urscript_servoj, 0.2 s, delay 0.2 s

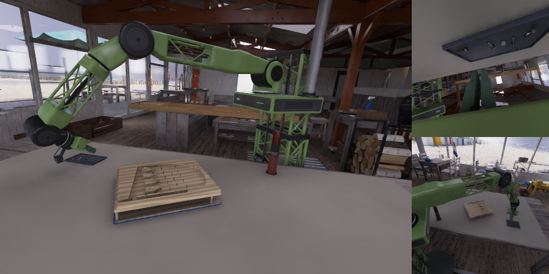R joints -6 80 61 -33 87 -27, 931 -44 44, -56 -60 -57, 74 -67 -4, 6. Torso joints 816. Base. Camera 802 958 379, -37 -89 -26, -93 37 5
servoj([-0.0979, 1.3946, 1.0667, -0.5673, 1.5201, -0.4707])
rq_move(241)
set_torso([0.816])
set_base([0.000, 0.000, 0.0000])

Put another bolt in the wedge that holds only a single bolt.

servoj([-0.1361, 1.2673, 1.2907, -0.4880, 1.2700, -0.6084])
rq_move(255)
